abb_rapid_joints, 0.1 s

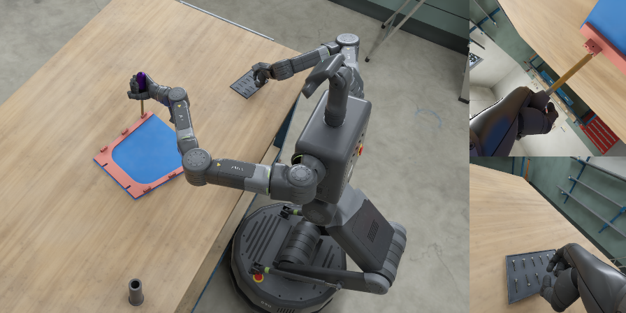R joints 53 74 -58 135 32 -93 116, 429 -341 32, 21 12 -97, 58 -81 3, 0, tips 18 36 106, 18 58 108, 6 43 74, -10 40 66, -21 39 60. L joints 88 15 -85 68 3 -50 -13, 786 84 162, 83 55 -11, -53 83 21, 0, tips 35 -62 103, 20 -35 71, 5 -34 71, -9 -29 68, -21 -28 67. Torso joints 185. Base. Camera -8 1180 1631, 17 -57 -80, -89 -44 12
T_ROB_R: MoveAbsJ [53.4,73.5,-58.3,135.3,31.8,-93.3,116.1], vmax, fine, tool0;
T_ROB_R: g_MoveTo 0.0;
T_ROB_R: Set_thumb [18.0,35.9,106.1];
T_ROB_R: Set_index [18.4,58.2,107.8];
T_ROB_R: Set_middle [6.4,43.1,74.4];
T_ROB_R: Set_ring [-9.8,39.9,65.8];
T_ROB_R: Set_little [-21.2,38.8,59.8];
T_ROB_L: MoveAbsJ [88.1,15.2,-84.9,68.0,3.0,-49.8,-13.3], vmax, fine, tool0;
T_ROB_L: g_MoveTo 0.0;
T_ROB_L: Set_thumb [35.5,-62.0,103.4];
T_ROB_L: Set_index [19.7,-35.4,71.2];
T_ROB_L: Set_middle [5.5,-34.1,71.1];
T_ROB_L: Set_ring [-9.1,-29.4,67.9];
T_ROB_L: Set_little [-20.6,-28.2,66.8];
Set_torso [184.7];
Set_base [0.0,0.0,0.0];

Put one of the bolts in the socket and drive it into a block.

T_ROB_R: MoveAbsJ [53.4,73.6,-58.3,135.3,31.8,-93.3,116.1], vmax, fine, tool0;
T_ROB_R: Set_thumb [18.0,36.0,106.1];
T_ROB_R: Set_index [18.5,58.5,108.0];
T_ROB_R: Set_middle [6.3,43.0,73.9];
T_ROB_R: Set_ring [-9.9,40.0,65.1];
T_ROB_R: Set_little [-20.8,38.8,59.2];
T_ROB_L: MoveAbsJ [88.1,15.2,-84.9,67.7,3.3,-49.6,-13.4], vmax, fine, tool0;
T_ROB_L: Set_thumb [34.3,-64.7,101.9];
T_ROB_L: Set_index [20.8,-43.9,56.6];
T_ROB_L: Set_middle [4.9,-44.2,54.4];
T_ROB_L: Set_ring [-10.1,-42.4,48.9];
T_ROB_L: Set_little [-22.4,-38.3,47.8];
Set_base [0.1,-0.1,0.0];
